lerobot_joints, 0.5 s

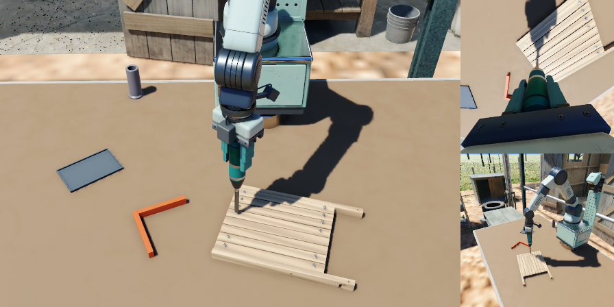R joints -7 33 -15 114 14 35 23, 434 -73 198, 0 0 -100, 65 76 0, 37. Camera 1209 -91 915, -74 0 -67, 1 100 0
{"j1.pos": -6.6, "j2.pos": 32.9, "j3.pos": -15.1, "j4.pos": 114.3, "j5.pos": 13.9, "j6.pos": 34.8, "j7.pos": 23.2, "grip.pos": 39}

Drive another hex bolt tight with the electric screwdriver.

{"j1.pos": -6.4, "j2.pos": 33.5, "j3.pos": -14.8, "j4.pos": 114.5, "j5.pos": 14.2, "j6.pos": 33.9, "j7.pos": 23.0, "grip.pos": 0}
